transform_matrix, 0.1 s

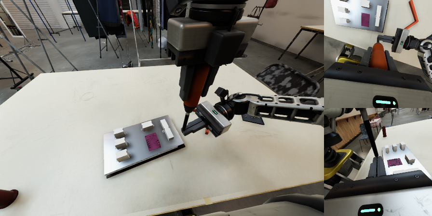R 295 -115 149, -25 95 -20, 97 26 0, 1. L 291 -105 309, 1 0 -100, 16 -99 0, 34. Base. Head -8 46. Camera 120 -12 451, 69 -10 -72, -15 -99 0
right matrix: -0.054 0.966 -0.253 0.295 0.197 0.259 0.946 -0.115 0.979 0.002 -0.204 0.149; gripper: 0.001
left matrix: 0.988 0.156 0.007 0.291 0.157 -0.988 -0.004 -0.105 0.006 0.005 -1.000 0.309; gripper: 0.034
base: 0.000 0.000 0.000
head: -0.146 0.804

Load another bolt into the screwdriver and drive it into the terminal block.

right matrix: -0.055 0.966 -0.253 0.295 0.197 0.259 0.945 -0.115 0.979 0.002 -0.205 0.149; gripper: 0.000
left matrix: 0.992 -0.123 0.005 0.291 -0.123 -0.992 -0.005 -0.105 0.006 0.004 -1.000 0.311; gripper: 0.000
